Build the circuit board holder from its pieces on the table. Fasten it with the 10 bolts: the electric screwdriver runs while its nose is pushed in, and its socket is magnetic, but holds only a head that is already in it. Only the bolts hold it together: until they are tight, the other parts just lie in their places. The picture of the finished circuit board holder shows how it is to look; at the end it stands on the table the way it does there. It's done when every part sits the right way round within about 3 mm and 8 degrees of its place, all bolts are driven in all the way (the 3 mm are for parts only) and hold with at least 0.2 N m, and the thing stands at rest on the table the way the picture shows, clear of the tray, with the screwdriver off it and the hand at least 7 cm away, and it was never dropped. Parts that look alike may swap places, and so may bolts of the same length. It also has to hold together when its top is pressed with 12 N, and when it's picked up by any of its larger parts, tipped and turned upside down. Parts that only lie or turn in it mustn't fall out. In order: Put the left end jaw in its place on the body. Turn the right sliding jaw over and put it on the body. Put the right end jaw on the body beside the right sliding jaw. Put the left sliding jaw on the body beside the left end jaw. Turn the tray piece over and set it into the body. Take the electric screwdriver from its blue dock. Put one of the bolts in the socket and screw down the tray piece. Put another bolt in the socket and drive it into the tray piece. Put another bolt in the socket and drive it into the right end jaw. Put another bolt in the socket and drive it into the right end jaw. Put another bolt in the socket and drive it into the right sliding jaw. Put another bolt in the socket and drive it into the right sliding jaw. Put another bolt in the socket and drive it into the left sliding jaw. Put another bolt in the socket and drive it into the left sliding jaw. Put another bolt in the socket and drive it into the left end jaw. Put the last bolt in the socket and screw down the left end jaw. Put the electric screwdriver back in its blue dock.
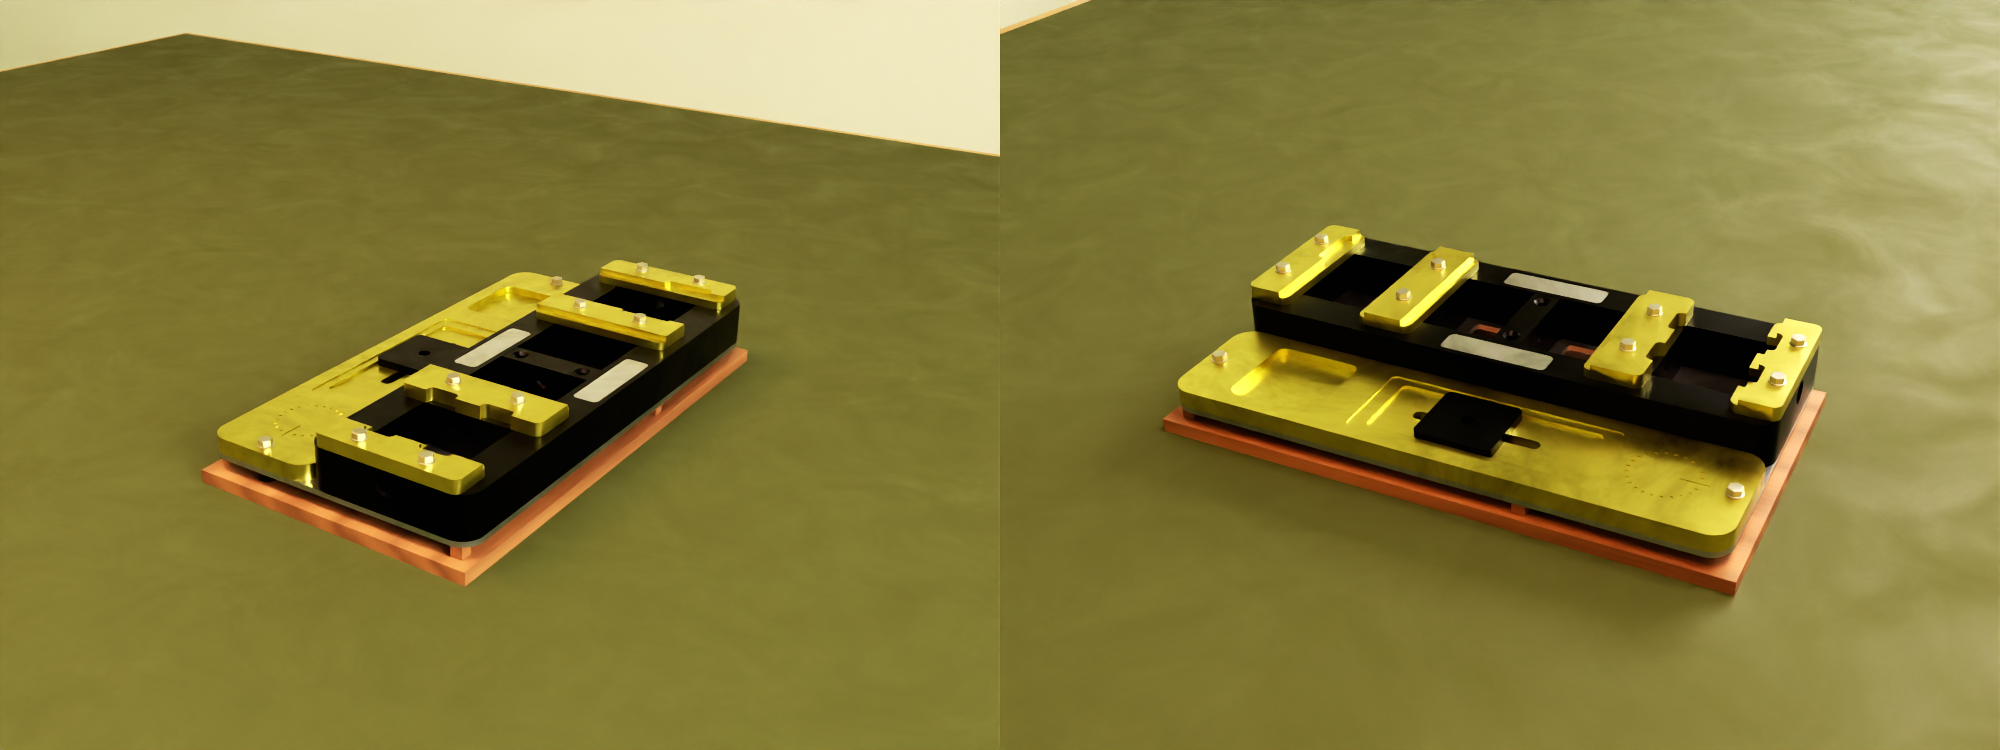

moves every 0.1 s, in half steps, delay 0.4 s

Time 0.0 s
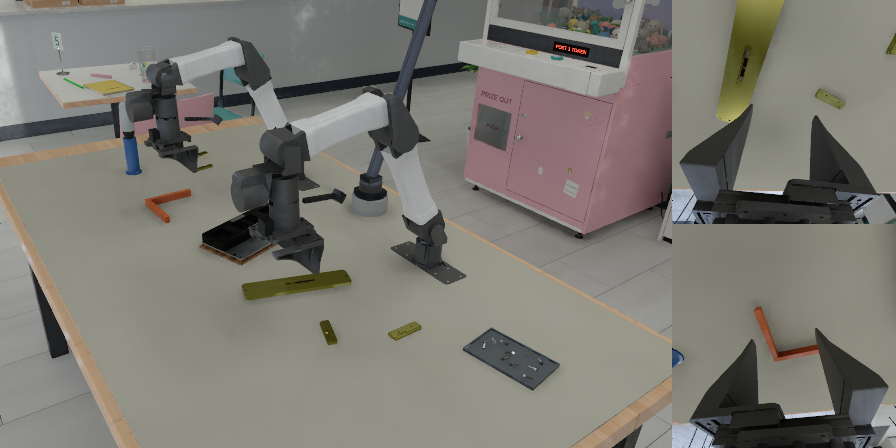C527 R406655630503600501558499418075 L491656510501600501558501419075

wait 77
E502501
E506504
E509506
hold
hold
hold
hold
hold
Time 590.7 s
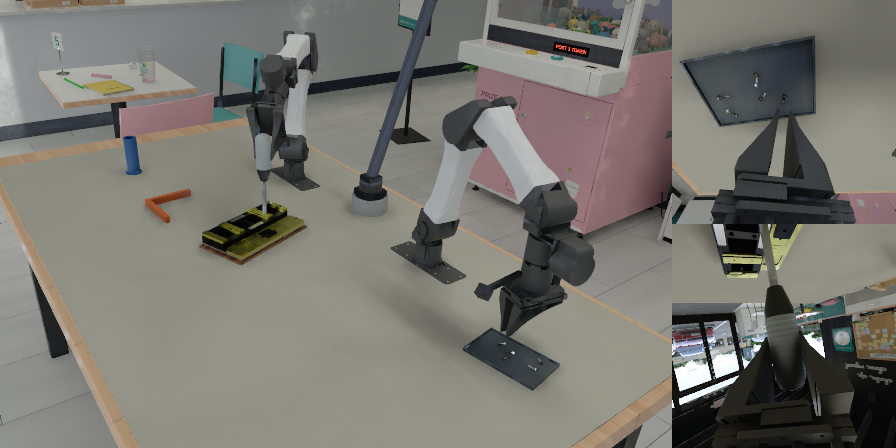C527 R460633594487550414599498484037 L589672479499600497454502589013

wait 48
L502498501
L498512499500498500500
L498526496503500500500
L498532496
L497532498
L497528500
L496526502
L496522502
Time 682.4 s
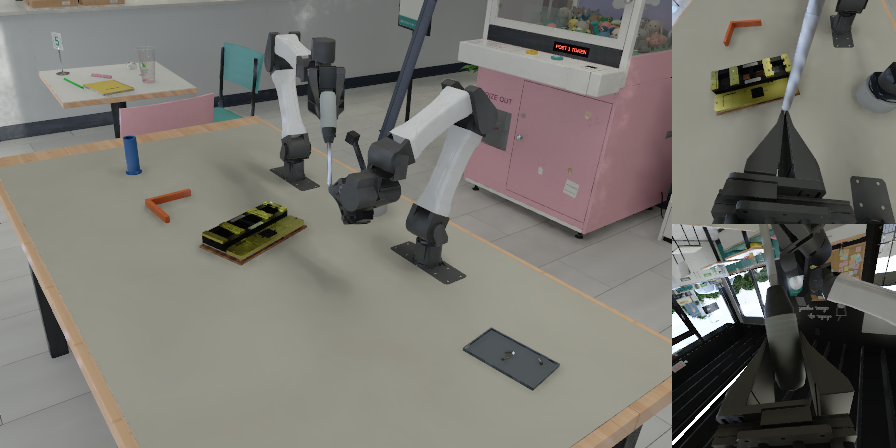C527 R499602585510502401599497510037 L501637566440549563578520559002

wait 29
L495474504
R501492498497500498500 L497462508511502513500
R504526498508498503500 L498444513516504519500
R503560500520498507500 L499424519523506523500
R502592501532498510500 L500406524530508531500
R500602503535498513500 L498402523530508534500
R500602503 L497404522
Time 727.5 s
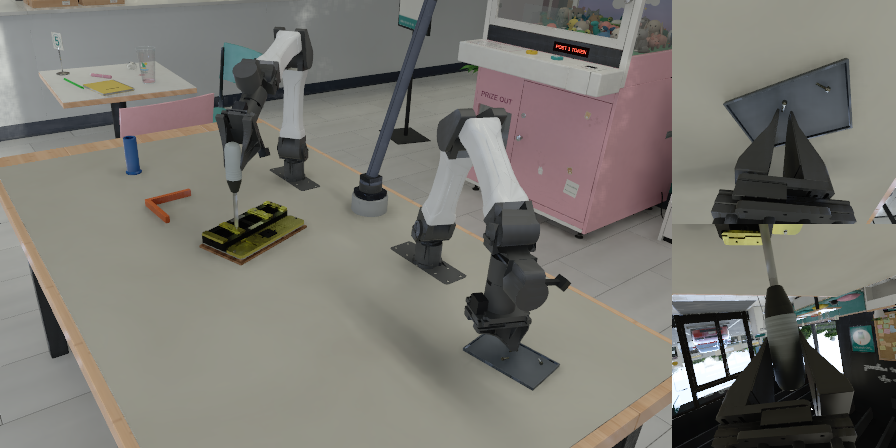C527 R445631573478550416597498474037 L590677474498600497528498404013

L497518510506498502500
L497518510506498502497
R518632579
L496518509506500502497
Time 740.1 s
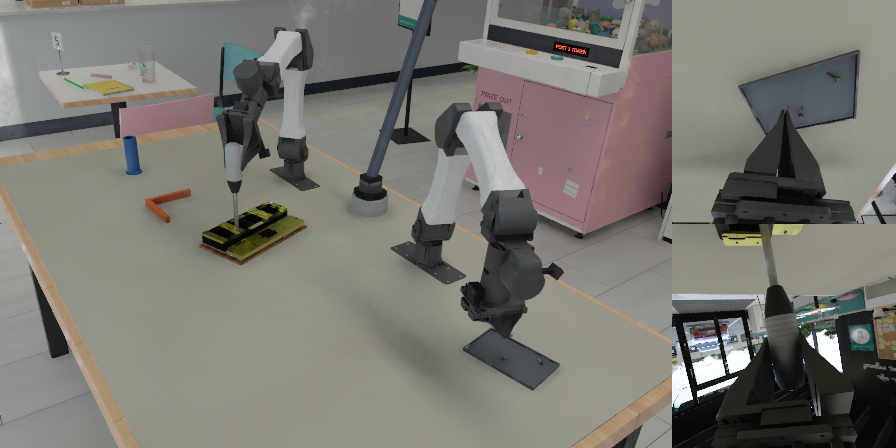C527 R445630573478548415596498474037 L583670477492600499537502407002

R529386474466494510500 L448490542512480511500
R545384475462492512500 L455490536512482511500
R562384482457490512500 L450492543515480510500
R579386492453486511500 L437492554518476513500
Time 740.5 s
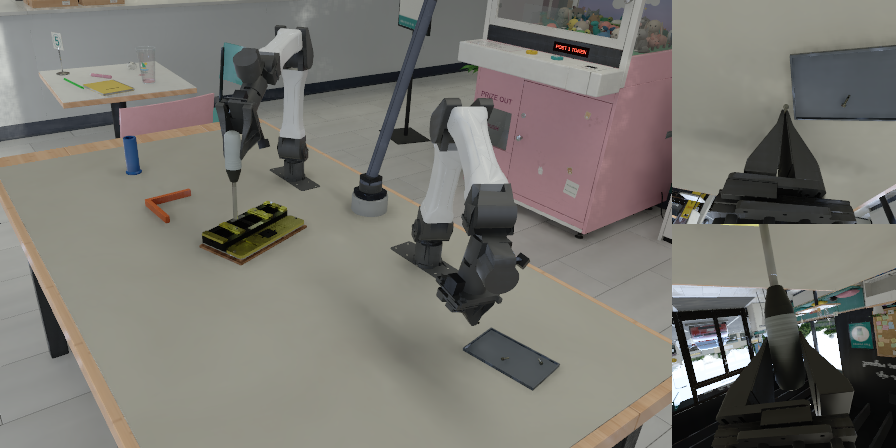C527 R445621572479547414597498475037 L569670486480598505553515417002

R595392501449484510500 L426490563522470513500
R603396507447482506500 L425486564525468513500
R606396509446482503500 L428482564526468511500
R604396512446484501500 L432478565529470511500
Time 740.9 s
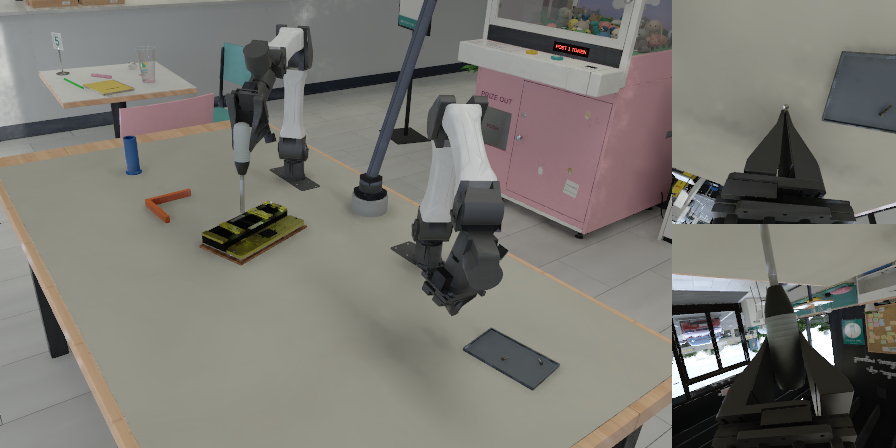C527 R454616571482541411598500480037 L560669492473596510562526426002

R603394521445484495500 L435474564530470509500
R601392535445482491500 L438474566531470508500
R592390543445484488500 L441472566531472508500
R578392546449486486500 L445474564534472507500
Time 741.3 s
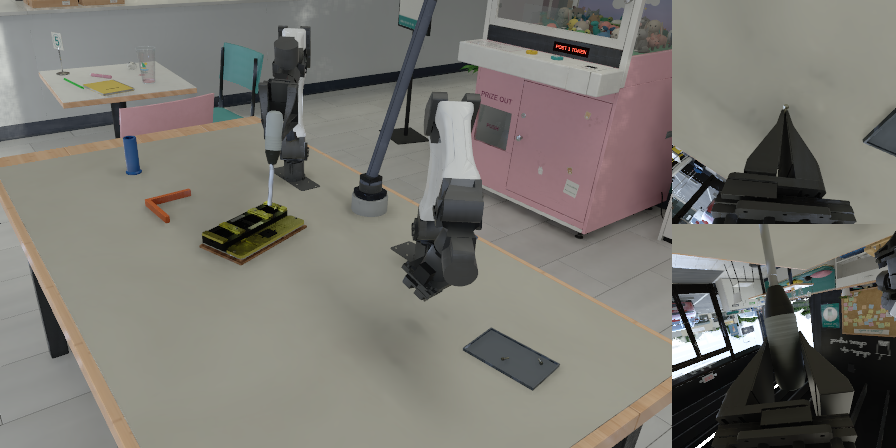C527 R473610573492526404600501492037 L547667503463591518572541444002

R559398542453488484500 L447472561534472504500
R537406531460492484500 L450472560535474503500
R522414521464496485500 L453468560536474501500
R509418511468500487500 L457468558536474501500
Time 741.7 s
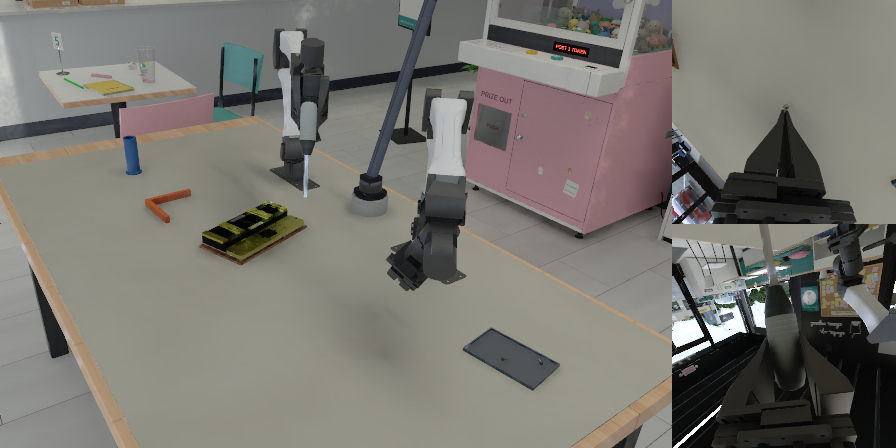C527 R492605580504510401600499504037 L536663514454584527578553468002

L458468556537476499500
L462468554537478497500
L465466553538478495500
L467466550538478495500
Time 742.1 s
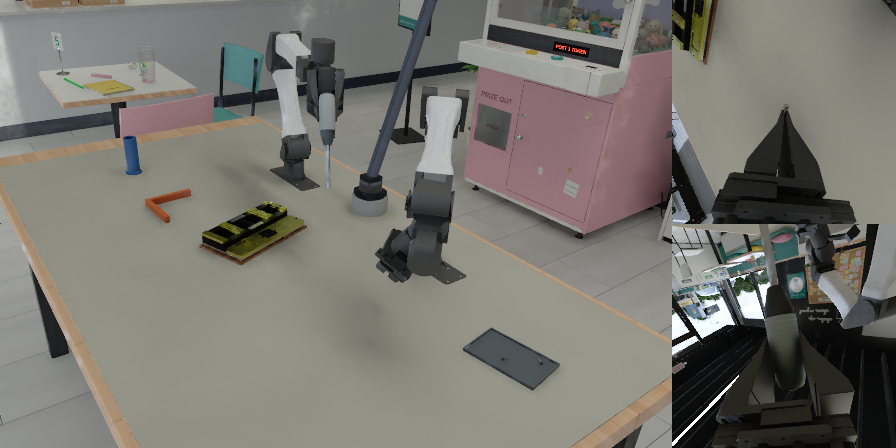C527 R499602584510503401599497510037 L527658524448577537581558494002

L467466550538478495500
L468468548539480493500
L469468547540480492500
L473468545540480489500
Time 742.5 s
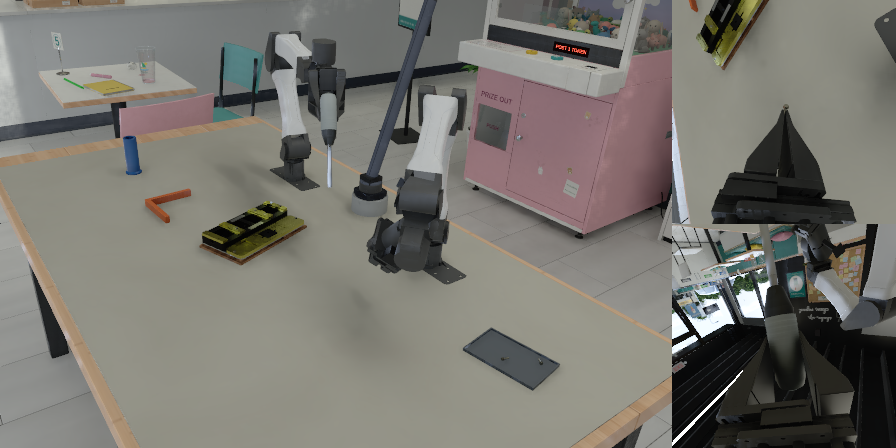C527 R499603585510503401599497510037 L520653533443569546582555519002

L473470545537482489500
L474474543534484490500
L471476548533486492500
L464478558530488492500
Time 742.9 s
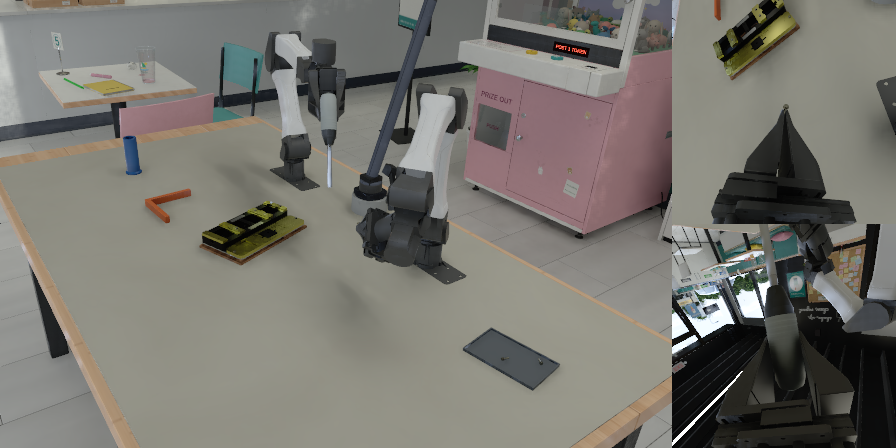C527 R499603585510503401599497510037 L515648541440560553580544541002

L463480562522492493500
L468484558514496498500
L475490549
L479496539503500502500
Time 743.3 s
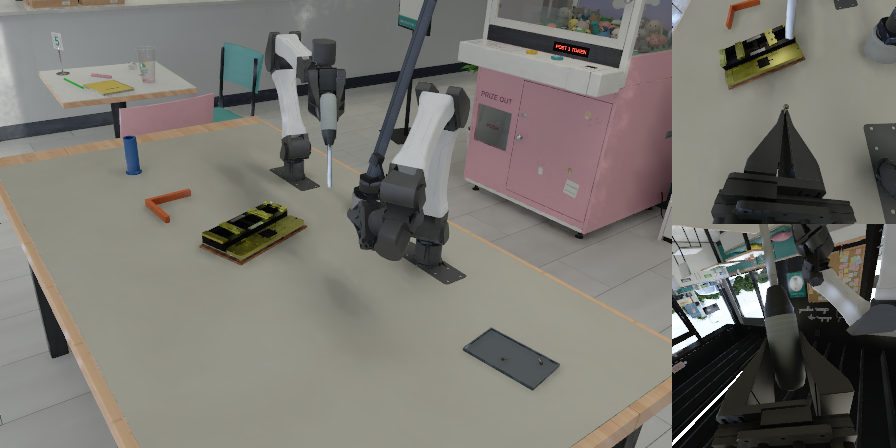C527 R499603585510503401599497510037 L510643549439552560578527556002

L484496533503502502500
L489496529
L494498523
hold
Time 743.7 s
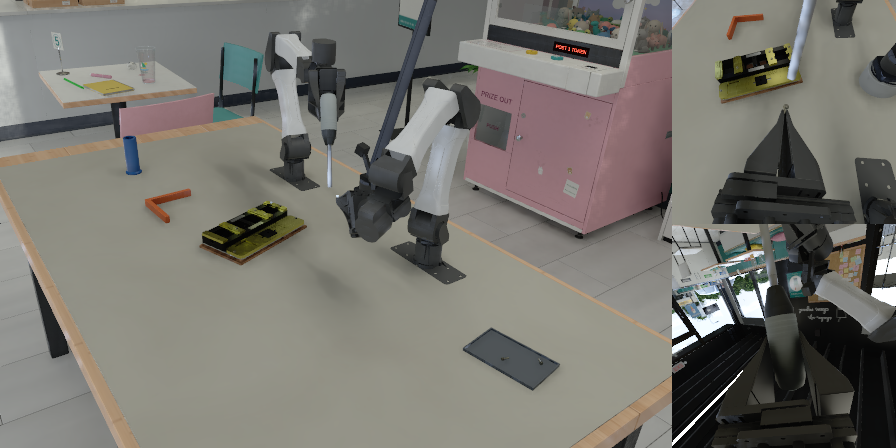C527 R499603585510503401599497510037 L504641559438548562577521560002

hold
hold
hold
hold
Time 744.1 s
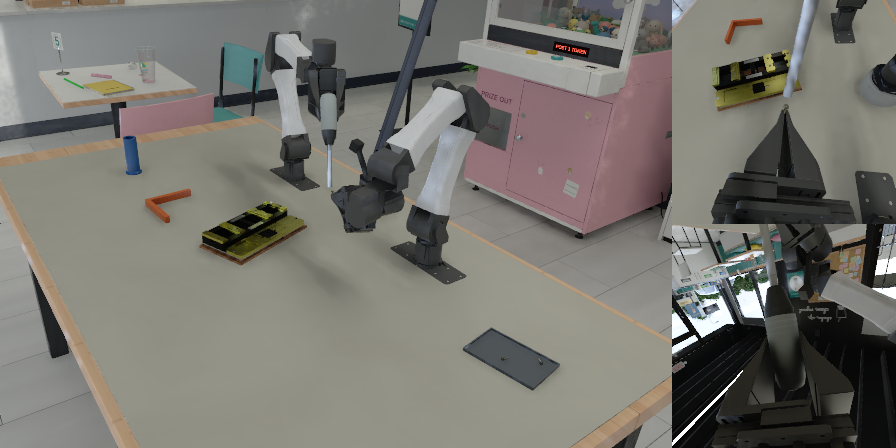C527 R499603585510503401599497510037 L502640563439548563578521559002

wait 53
L499496504
L497490505500502503500
L494484505
L492484504498500503500
L492484504498500503500
L495486504499500502500
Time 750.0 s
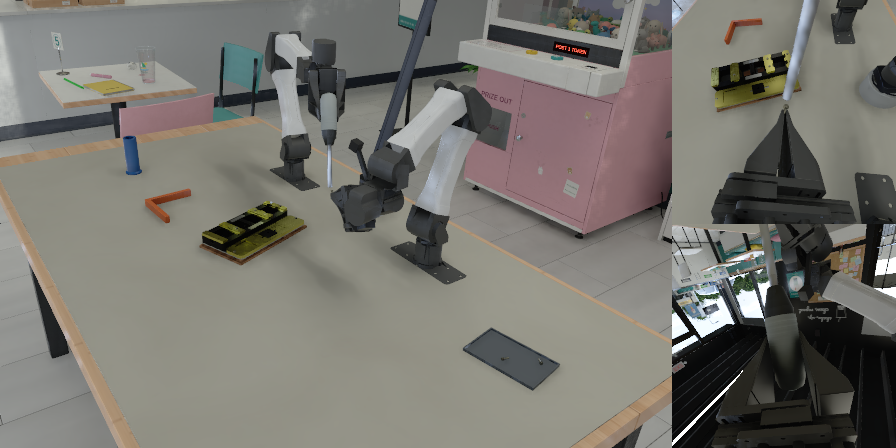C527 R499603585510503401599497510037 L502640563439548563578521559002

R498422503474502489500 L497486505502500501500
R499434502477500491500 L497482505502500504500
R500444497480500493500 L497476505503502507500
R502456497485500494500 L497472508506502509500
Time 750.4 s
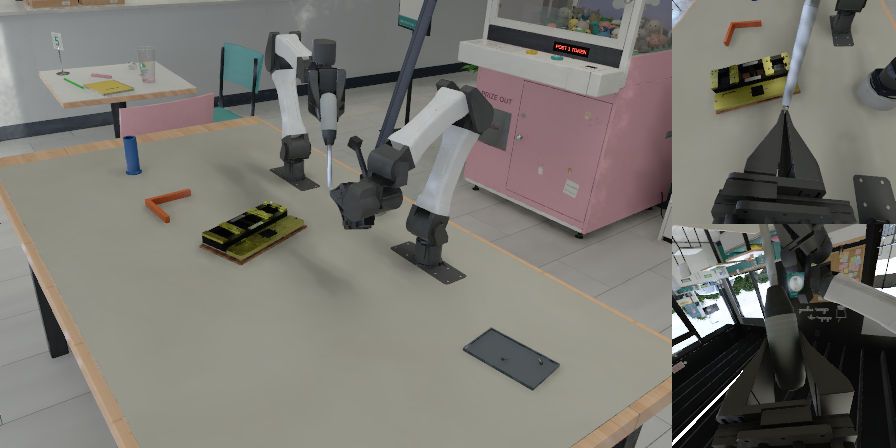C527 R499603585510503401599497510037 L502639565439548564578521559002

R502466497487500494500 L497470508
L497470508507502510500
hold
hold
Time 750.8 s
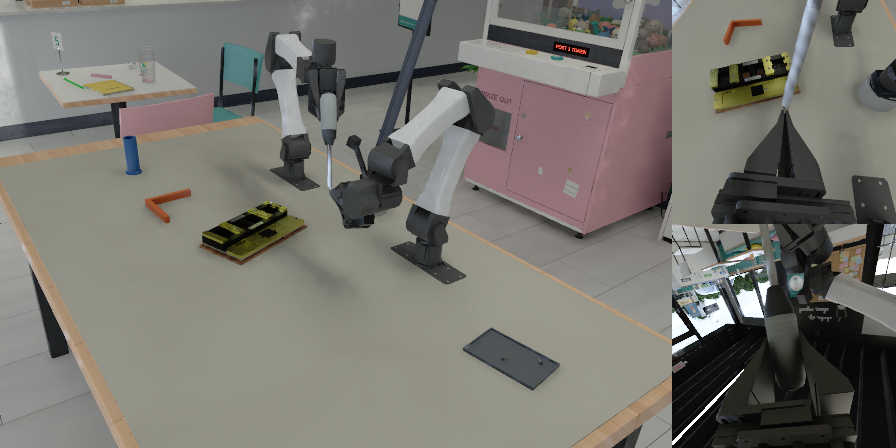C527 R499603584510503401600497510037 L502639565440548563578519560002

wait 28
L495470507
R503466495 L495474504506502509500
R505464496487498494500 L492476501
R505464496 L490476500
R508464499487496494500 L489478502506500509500
R506462499 L489478502
hold
R504464498487498494500
R501464496489500495500 L495476504506502509500
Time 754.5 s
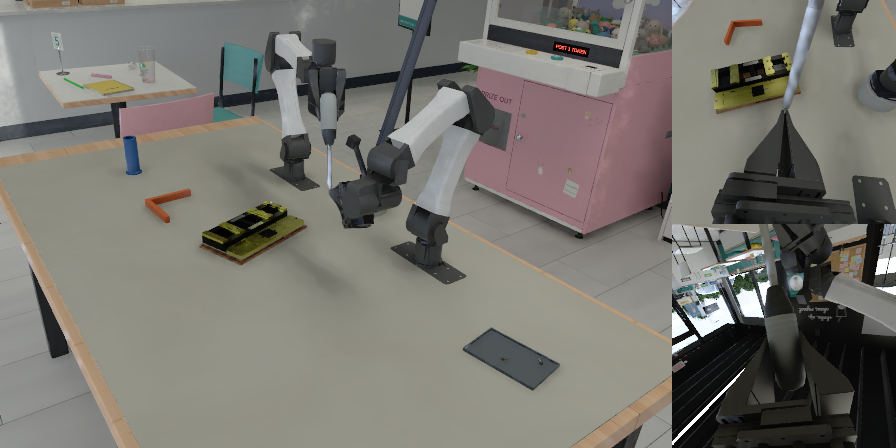C527 R499603584510503401599497510037 L501639565440548564578520559002

hold
R504464498
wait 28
R502470497 L495474504507502510500
R502500497500500500500 L495458511512502514500
R502536497512498504500 L496438519521504519500
R500572497523498509500 L497420525526506526500
R502600501534498512500 L499406526528508532500
R502604501535498513500 L498404523529508535500
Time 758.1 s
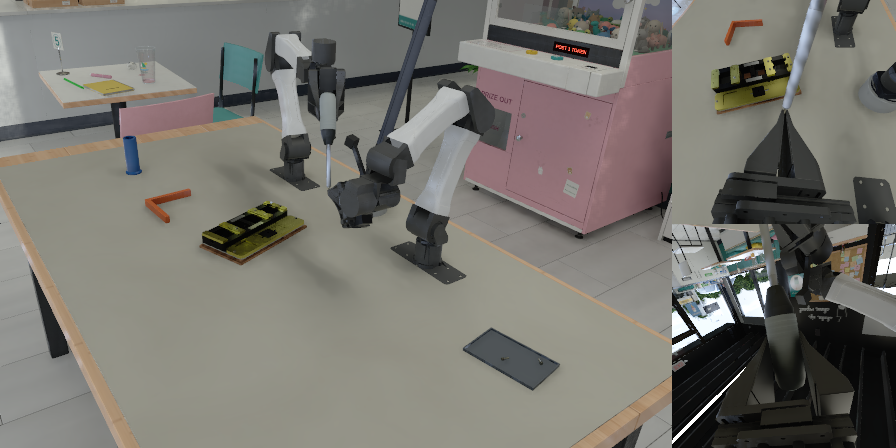C527 R499603584509503400600498509037 L501639565440548564578519559002

R500598500532498510500 L498408520527508534500
R501562498520498507500 L496428517520506527500
R503520495506500502500 L495448511513502519500
R501478496492500497500 L494468505506500512500
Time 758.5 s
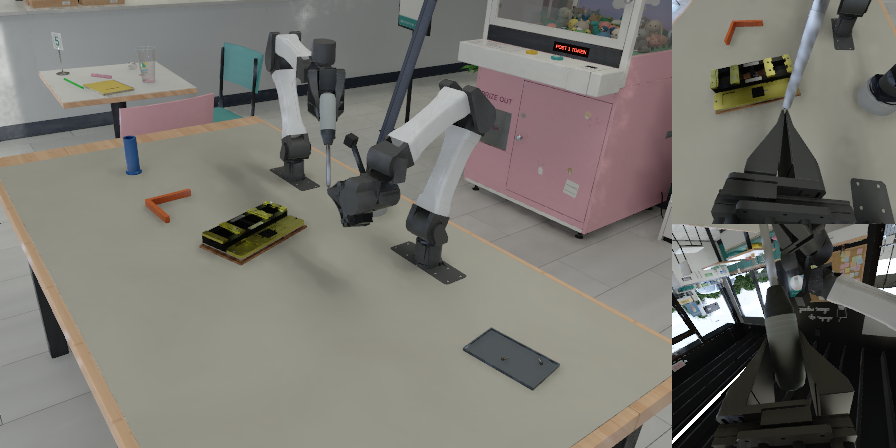C527 R499603584509503400600498509037 L501638566440547565579517559002

R498442499481500492500 L495484504501500506500
R502436501479500492500 L497488505500502503500
hold
hold
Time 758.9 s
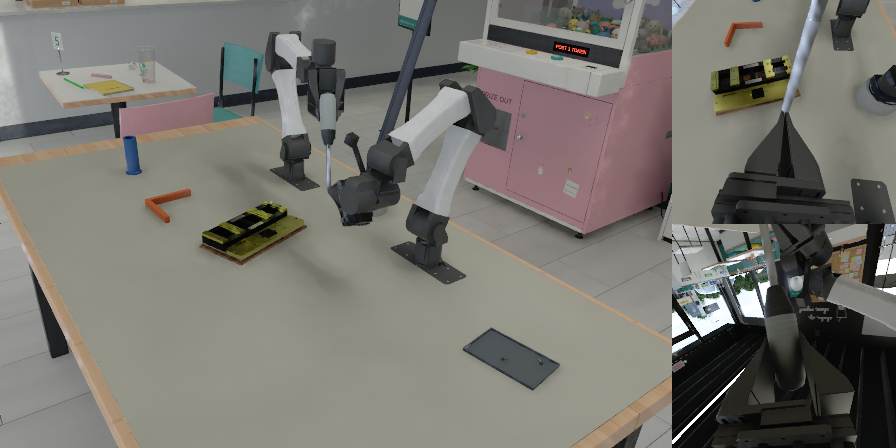C527 R498603584509503400600498509037 L500638565440548564578519560001

hold
hold
hold
hold
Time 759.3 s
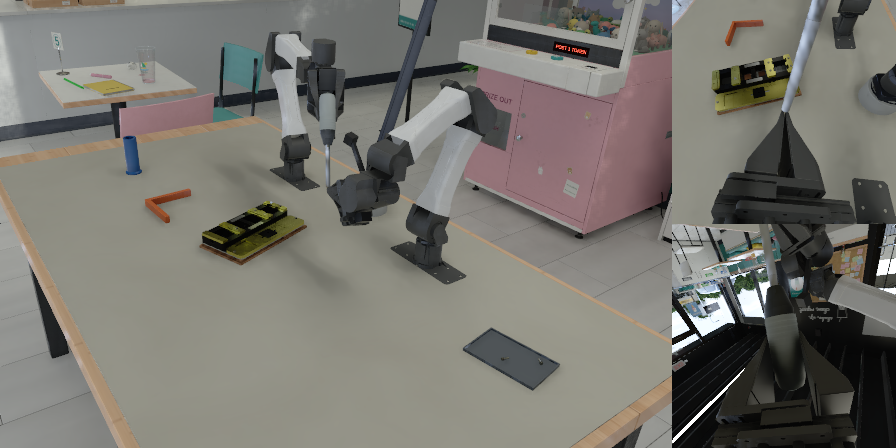C527 R498603584509503400600498509037 L500638565440549563578519560001

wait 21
R500436500
hold
R500430500477500491500 L499490504
R502422501474500489500 L498494503502500501515
R502420501 L498498503500500500511
R500420500473500490500
R502420501 L499498502
hold
hold
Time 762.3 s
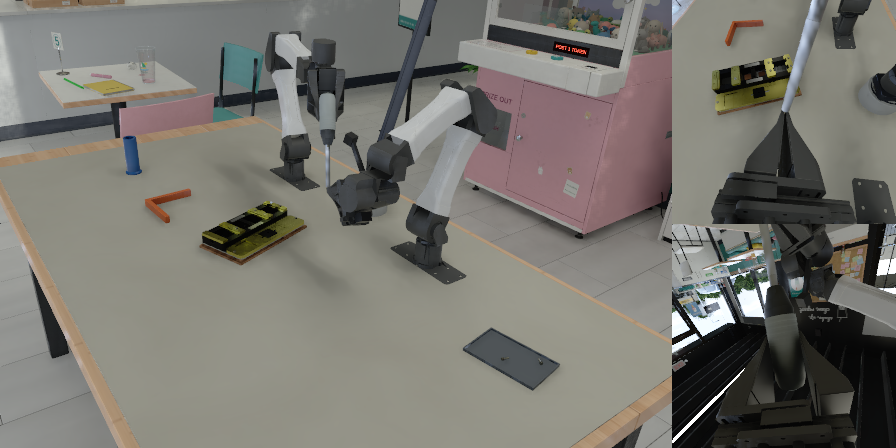C527 R498602584509503400600498509037 L500638565440549563578519560013

hold
hold
hold
hold
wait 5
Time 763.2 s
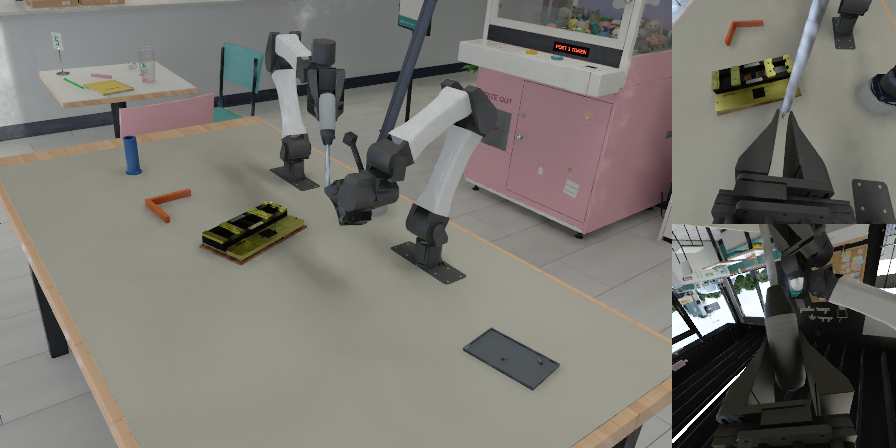C527 R498603584509503400600498509037 L500638566440549563578519560013

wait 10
L501498498
L505496486499498502500
L514496470
L524500446498496499500
R498420499 L529506428496494495500
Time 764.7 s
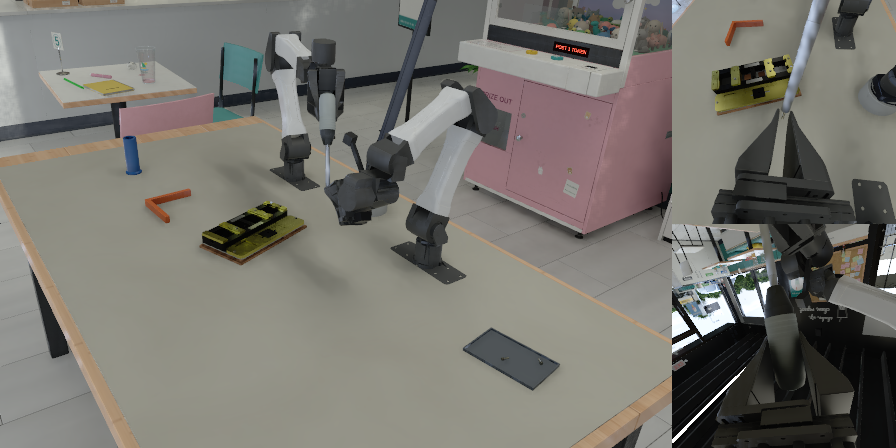C527 R498603584509503400600498509037 L500638565440549563578519560013

R485424490476504493500 L528510412495486489500
R469430478482506494500 L521514402494480484500
R438438463490514497500 L515520396493474478500
R414444456494518501500 L514526397491472474500
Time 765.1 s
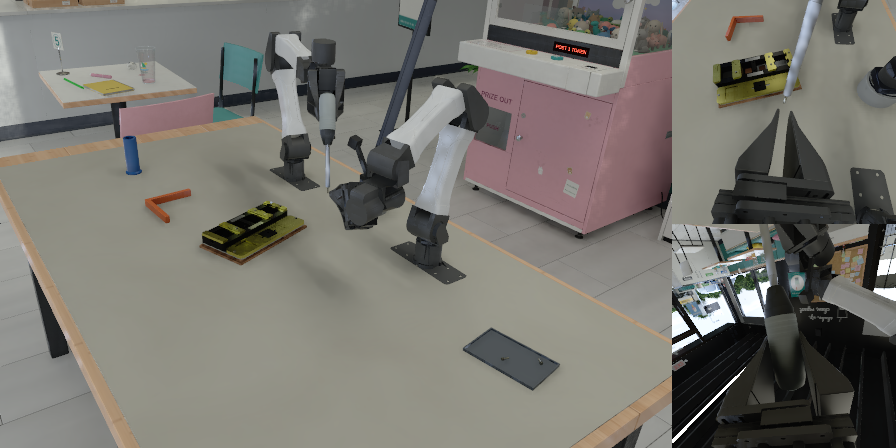C527 R498603584509503400600498509037 L504639557439551561577518562013

R399450455497522500500 L516530401492470473500
R392454458498522499500 L518532405494470471500
R387456462500522497500 L524534407495468472500
R384458467500522497500 L530534406494468474500
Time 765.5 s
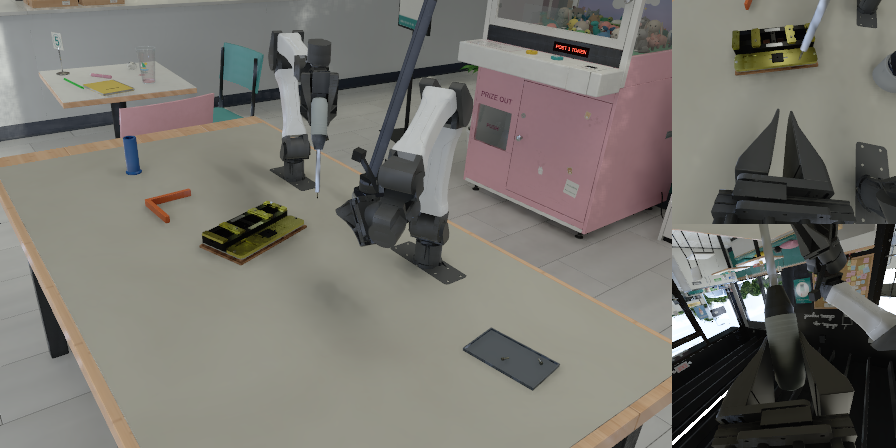C527 R489606579502512401600501502037 L507643539437561549568512573013

R382462470500522497500 L538534405494468474500
R381466474500522497500 L544534406494468474500
R388466482498520496500 L552532409497466473500
R395464489496518495500 L558530411499466474500
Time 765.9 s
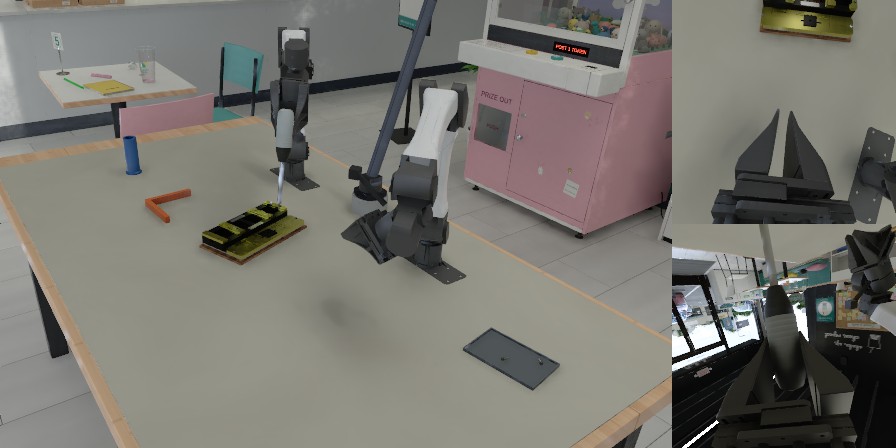C527 R468612575488528405599502488037 L511649522441573535554503584013

R411460494492514497500 L564528410497466476500
R431460493488512499500 L567528413497466476500
R451466490486508502500 L573528417499466474500
R466470486 L578528421499466474500
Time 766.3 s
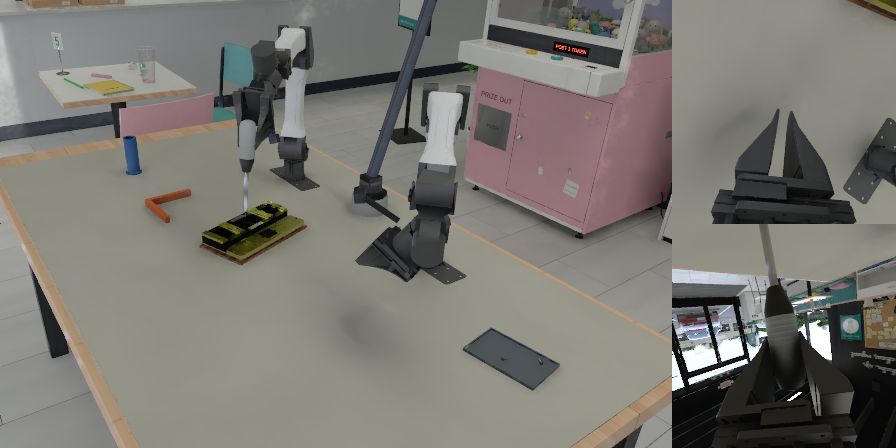C527 R448619575477544413597500475037 L520654506448583522535497594013

R479460485478502507500 L583526424497464476500
R485454487474502509500 L585524428497464476500
R489448487 L587524432499464477500
L591524434500464476500
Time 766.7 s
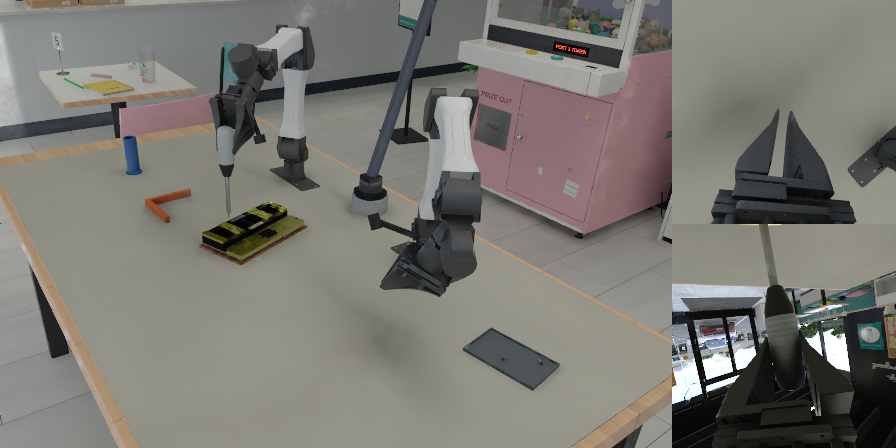C527 R439623577473549417595498469037 L533659492458590511514494599013

L596526441502464477500
L603528445500464476500
R492430484 L606526455501464478500
L605522462501462478500
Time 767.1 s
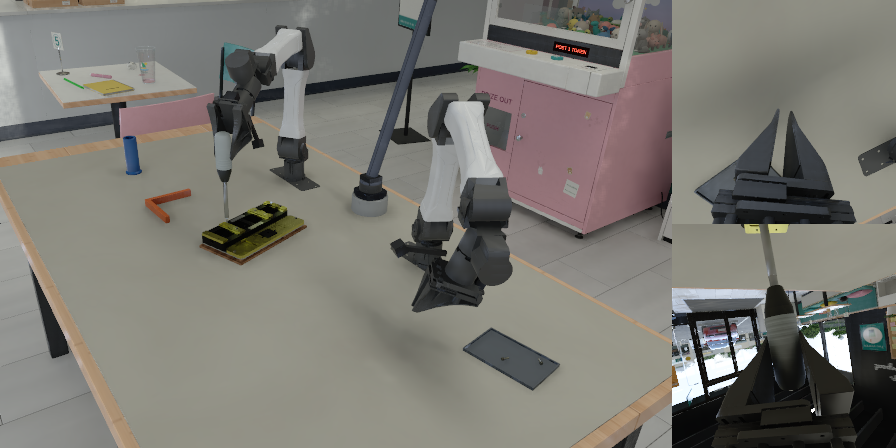C527 R438626577473549417595498468037 L548664480470595502491495599013

L608518466501462478500
L604516471501466478500
L593514476500470483500
L578512480500474486500
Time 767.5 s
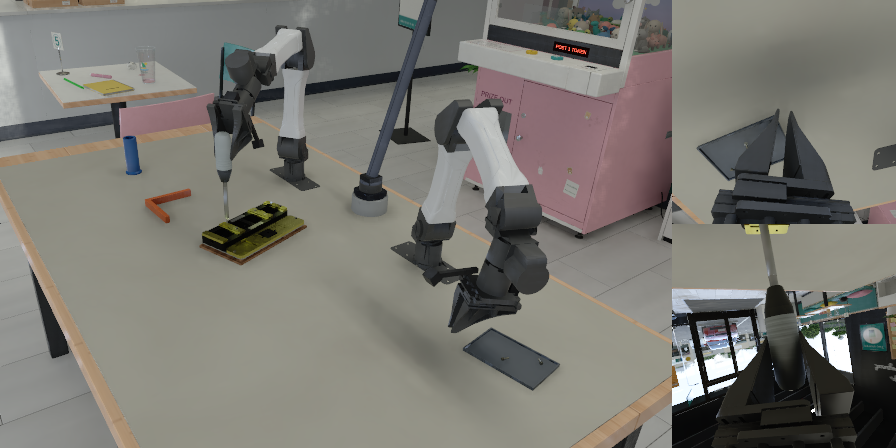C527 R438626577473549417595498468037 L566668472483599498468496595013

L563512484499480487500
L550510484500484490500
L533508489
hold
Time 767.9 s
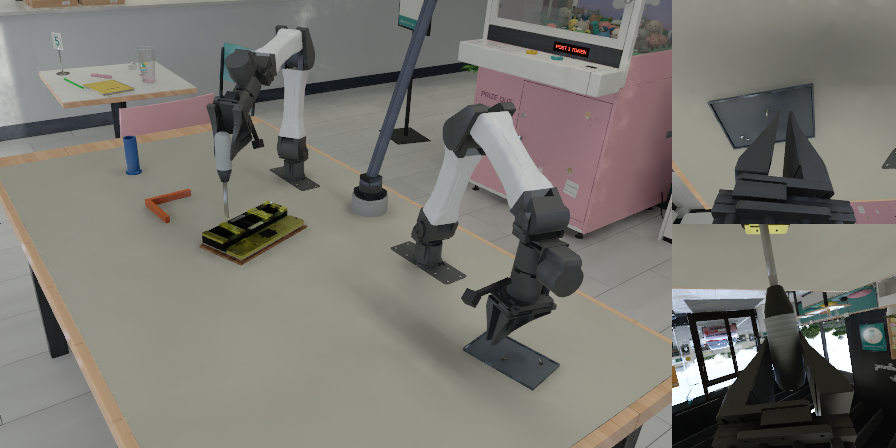C527 R438626577473549417595498468037 L583670469502600501472500596013

hold
hold
hold
hold
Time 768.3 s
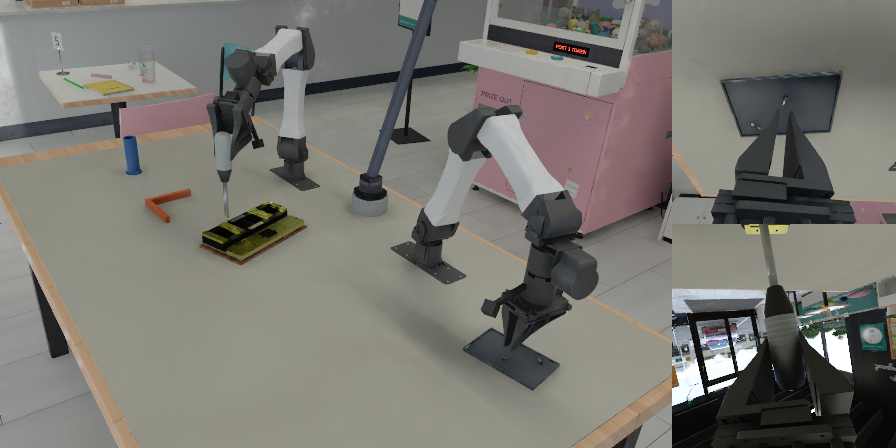C527 R438626577473549417595498468037 L588672468499600497445502584013

hold
hold
hold
hold
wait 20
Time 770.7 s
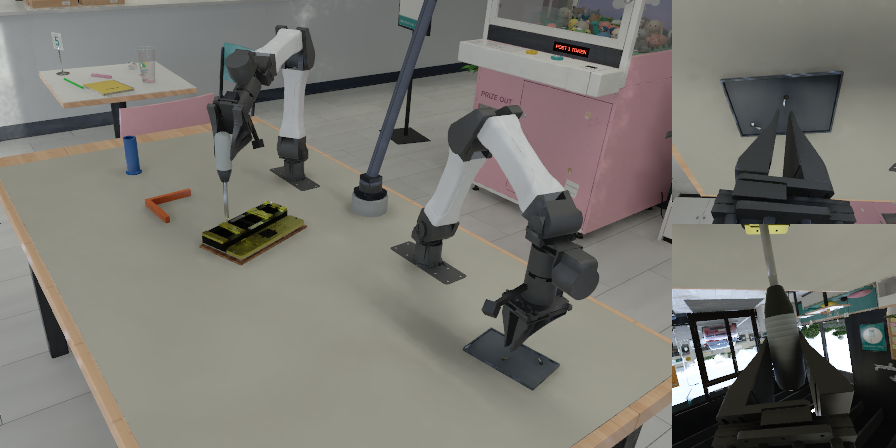C527 R438626577473549417595498468037 L588672468499600497445502584013

hold
hold
hold
hold
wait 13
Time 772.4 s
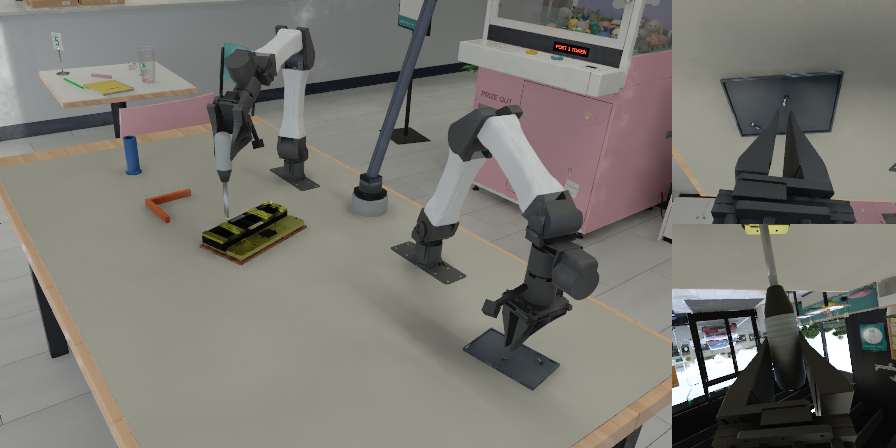C527 R438626577473549417595498468037 L588672468499600497445502584013

hold
hold
hold
hold
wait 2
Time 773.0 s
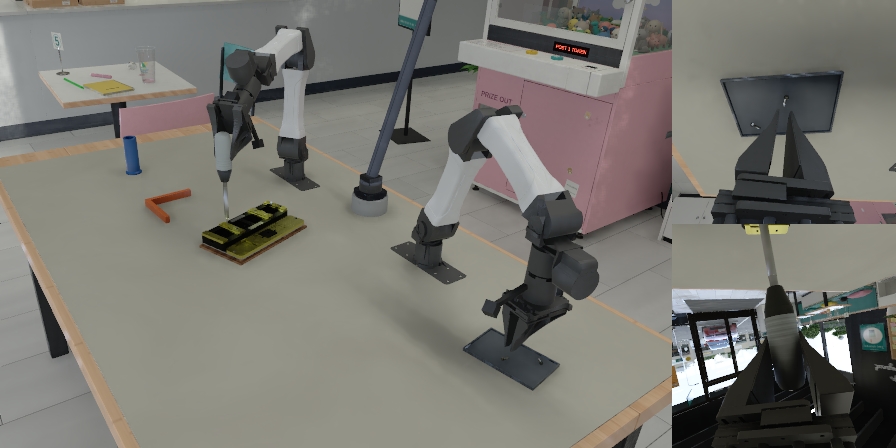C527 R438626577473549417595498468037 L588672468499600497445502584013

hold
hold
hold
hold
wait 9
